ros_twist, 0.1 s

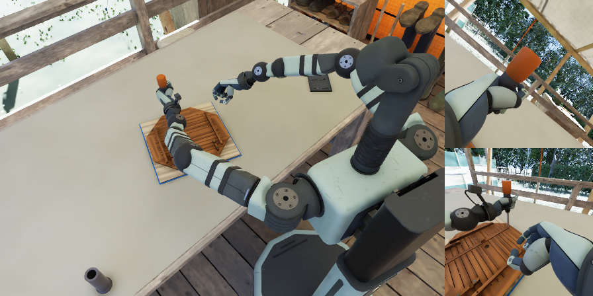R 609 140 141, -22 66 -72, 95 30 -2, 5, tips 14 26 91, 15 53 92, 5 36 62, -8 34 55. L 780 265 157, 72 -70 6, -70 -72 1, 0, tips 29 -54 87, 17 -31 59, 5 -30 58, -8 -28 53. Base. Camera -209 494 994, 56 -25 -79, -44 -90 -4

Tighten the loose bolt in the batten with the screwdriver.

right_twist: {linear: {x: 0.000, y: 0.000, z: 0.000}, angular: {x: 0.00, y: 0.00, z: 0.00}}
right_gripper: {position: 0.005}
right_thumb: {thumb_x: 0.000, thumb_y: 0.000, thumb_z: 0.000}
right_index: {index_x: 0.000, index_y: 0.000, index_z: 0.000}
right_middle: {middle_x: 0.000, middle_y: 0.000, middle_z: 0.000}
right_ring: {ring_x: 0.000, ring_y: 0.000, ring_z: 0.000}
left_twist: {linear: {x: 0.000, y: 0.001, z: 0.009}, angular: {x: 0.00, y: 0.00, z: 0.00}}
left_gripper: {position: 0.001}
left_thumb: {thumb_x: 0.000, thumb_y: 0.000, thumb_z: 0.000}
left_index: {index_x: 0.000, index_y: 0.000, index_z: 0.000}
left_middle: {middle_x: 0.000, middle_y: 0.000, middle_z: 0.000}
left_ring: {ring_x: 0.000, ring_y: 0.000, ring_z: 0.000}
cmd_vel: {linear: {x: 0.000, y: 0.000}, angular: {z: 0.00}}
